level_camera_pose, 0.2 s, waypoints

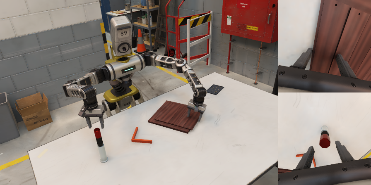R -309 733 997, 0 100 0, -99 0 16, 60. L 275 953 1297, -16 98 11, -83 -19 52, 68. Base. Camera 982, -5 49 87, 99 11 0
R423683499500600500401500516060 L569738574484598511417481552068 B500500500

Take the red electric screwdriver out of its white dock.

L568738575484598511417481552068
